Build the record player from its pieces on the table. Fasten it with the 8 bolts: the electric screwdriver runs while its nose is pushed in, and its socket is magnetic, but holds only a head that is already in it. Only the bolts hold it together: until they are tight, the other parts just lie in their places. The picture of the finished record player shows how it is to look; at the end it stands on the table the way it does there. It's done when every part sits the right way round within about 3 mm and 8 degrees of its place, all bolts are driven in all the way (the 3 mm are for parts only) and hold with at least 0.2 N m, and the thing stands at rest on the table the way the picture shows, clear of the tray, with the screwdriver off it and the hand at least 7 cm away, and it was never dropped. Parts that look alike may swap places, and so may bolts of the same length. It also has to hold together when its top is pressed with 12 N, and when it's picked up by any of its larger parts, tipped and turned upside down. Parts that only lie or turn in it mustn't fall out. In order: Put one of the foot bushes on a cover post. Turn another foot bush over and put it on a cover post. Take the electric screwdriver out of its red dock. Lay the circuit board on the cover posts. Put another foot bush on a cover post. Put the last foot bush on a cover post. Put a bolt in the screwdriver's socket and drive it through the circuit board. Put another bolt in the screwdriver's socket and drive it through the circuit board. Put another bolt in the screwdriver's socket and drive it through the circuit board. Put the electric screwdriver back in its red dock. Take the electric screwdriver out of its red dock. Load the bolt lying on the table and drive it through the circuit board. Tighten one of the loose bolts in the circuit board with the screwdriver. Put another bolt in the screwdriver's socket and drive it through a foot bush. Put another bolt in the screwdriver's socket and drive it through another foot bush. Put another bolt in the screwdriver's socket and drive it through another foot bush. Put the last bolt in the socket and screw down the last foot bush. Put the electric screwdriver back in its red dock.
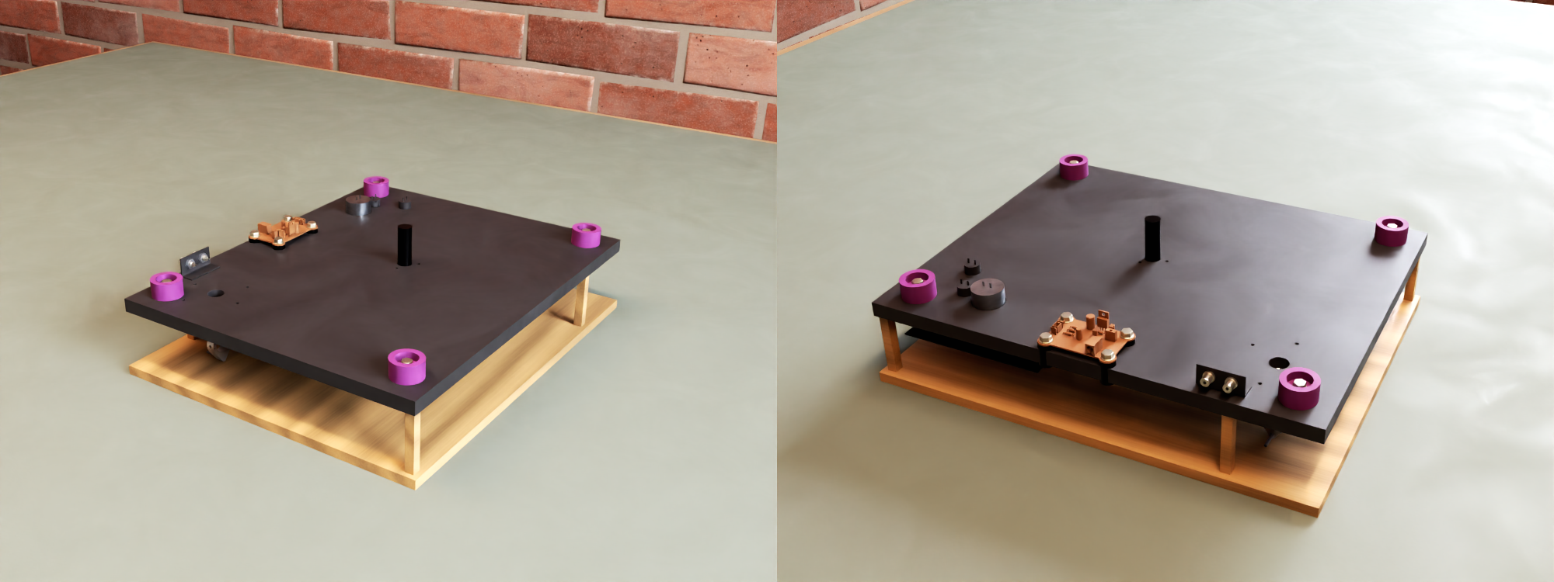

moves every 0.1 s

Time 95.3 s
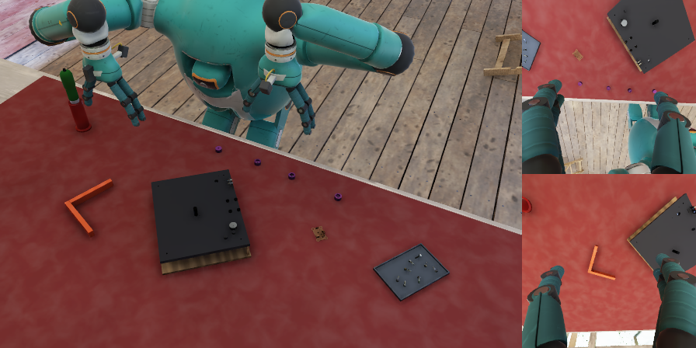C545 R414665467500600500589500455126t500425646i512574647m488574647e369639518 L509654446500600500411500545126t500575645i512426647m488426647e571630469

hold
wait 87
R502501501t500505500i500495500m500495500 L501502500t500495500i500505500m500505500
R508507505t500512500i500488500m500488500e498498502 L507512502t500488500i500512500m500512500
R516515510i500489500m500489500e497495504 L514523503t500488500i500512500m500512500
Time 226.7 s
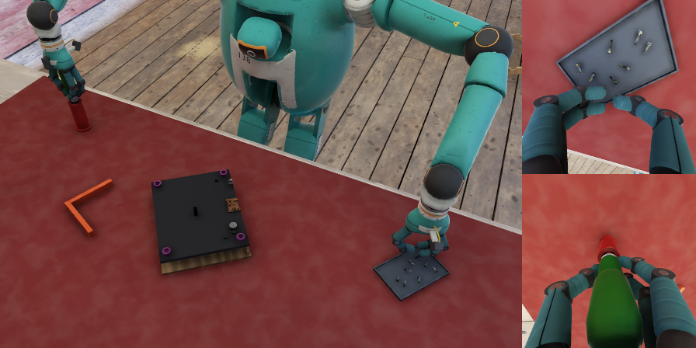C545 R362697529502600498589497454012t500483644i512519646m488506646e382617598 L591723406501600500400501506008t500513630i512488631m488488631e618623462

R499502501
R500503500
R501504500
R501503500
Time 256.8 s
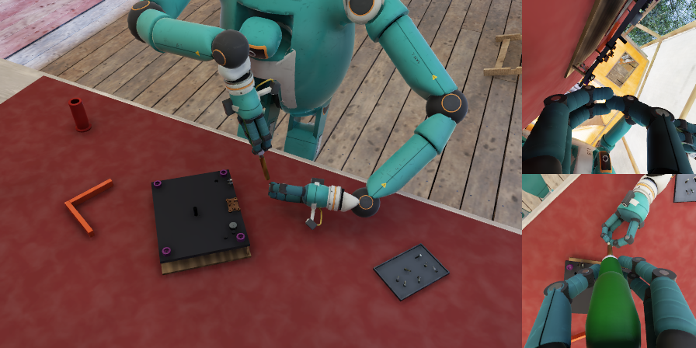C545 R498672444520598496544487411019t500482645i512520646m488515646e435628500 L505708443402501521487419442000t500504629i512497630m488496630e611666469

R502507502
R502508503
R502507502
R501505501
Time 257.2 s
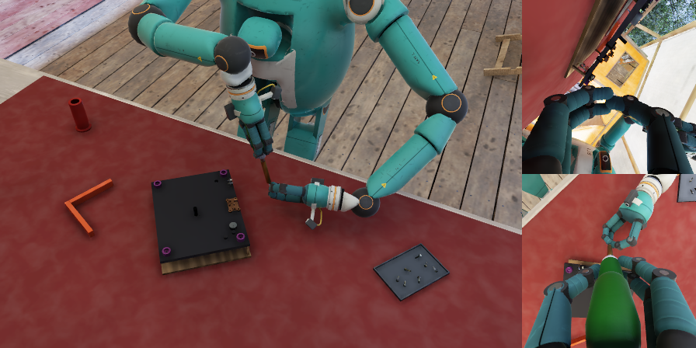C545 R498676445520598496544487411019t500482645i512520646m488515646e435630500 L505708443402501521487419442000t500504629i512497630m488496630e611666469

R501503501
hold
R500500500
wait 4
Ri500478491
hold
hold
hold
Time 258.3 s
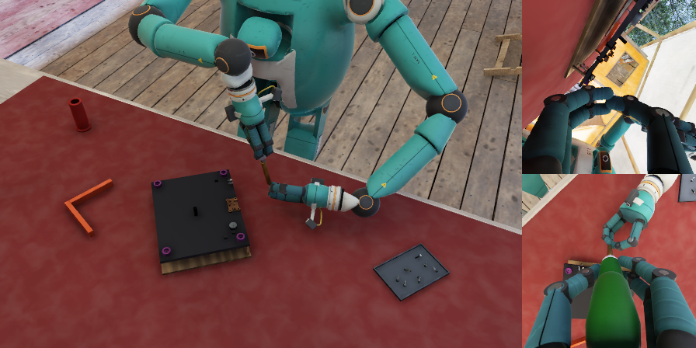C545 R498677445520598496544487411019t500482645i512520646m488515646e435631501 L505708443402501521487419442000t500504629i512497630m488496630e611666469

R501499499
R502499499
R502499500
R505498499501500503500
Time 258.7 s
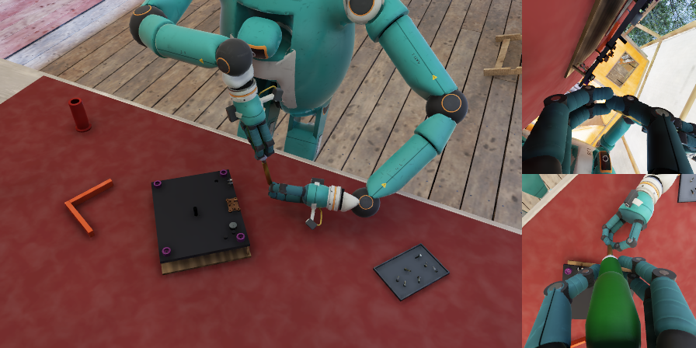C545 R499677445520598496544487411019t500482645i512520646m488515646e436631500 L505708443402501521487419442000t500504629i512497630m488496630e611666469

R508497498502501507500m500485494
R510497498502498510500
R511498497502492511500
R510498497500481509500
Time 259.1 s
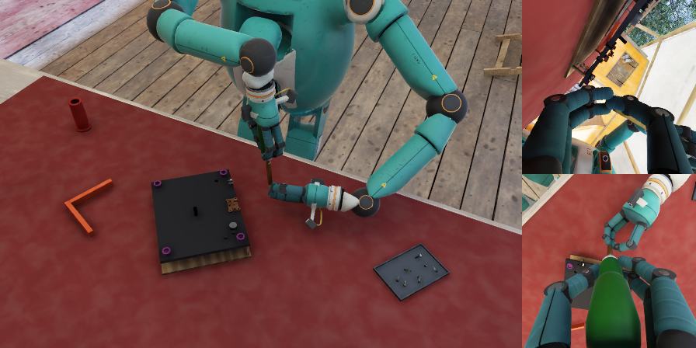C545 R503676443506600500553497415019t500482645i512520646m488515646e447626497 L505708443402501521487419442000t500504629i512497630m488496630e611666469

R507499497500469507500
R504499498499459504500
R502499499499453501500
R501500499499451500500e500497500
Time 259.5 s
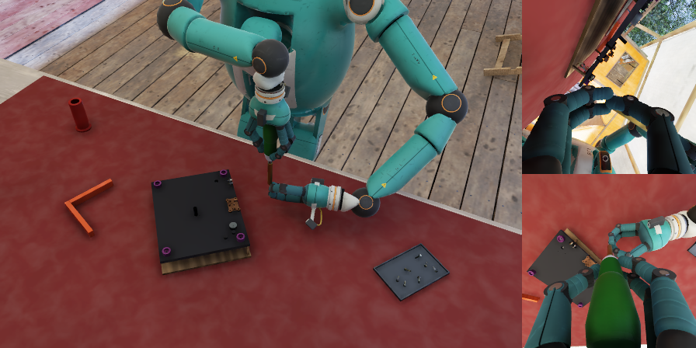C545 R505676443501600500593500464019t500482645i512520646m488515646e453624496 L505708443402501521487419442000t500504629i512497630m488496630e611666469

R501500498499450499500
R501500499499450499500 L500499500
R501499500499450499500
R501499500499450499500
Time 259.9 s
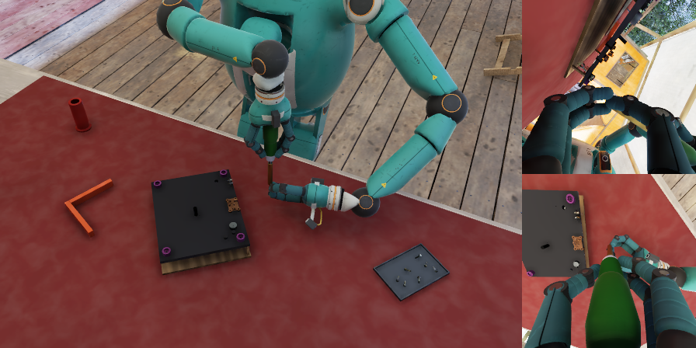C545 R506676442502600500592498539019t500482645i512520646m488515646e453624496 L505708443402501521487419442000t500504629i512497630m488496630e611666469

R501500500500450499500e502497500
R501500500500468500500
R501499500500493500500
R500499500500503500500
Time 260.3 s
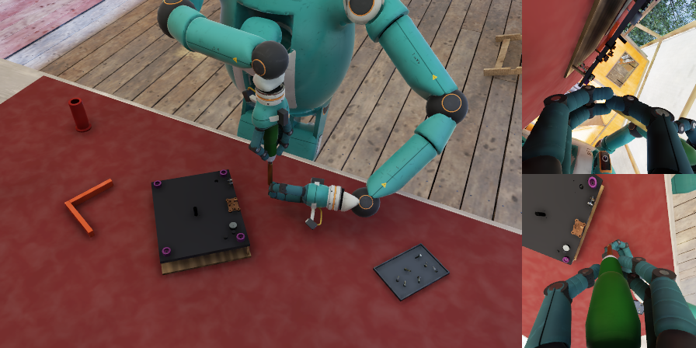C545 R506676442503600501573497568019t500482645i512520646m488515646e453623496 L505708443402501520487419442000t500504629i512497630m488496630e611666469

R500497500
hold
R500497500
hold
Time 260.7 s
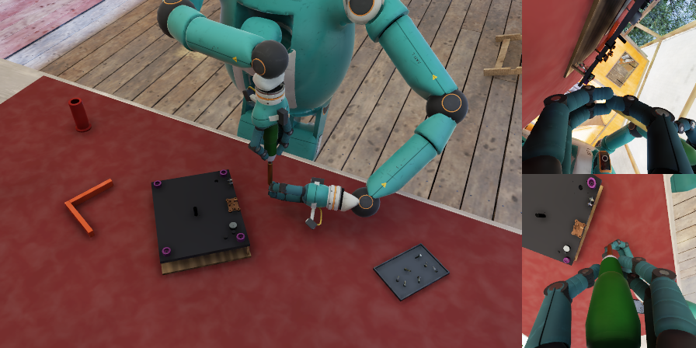C545 R506676442503600501574497567019t500482645i512520646m488515646e453623496 L505708443402501521487419442000t500505629i512497630m488497630e611666469

hold
hold
Ri500478490
hold
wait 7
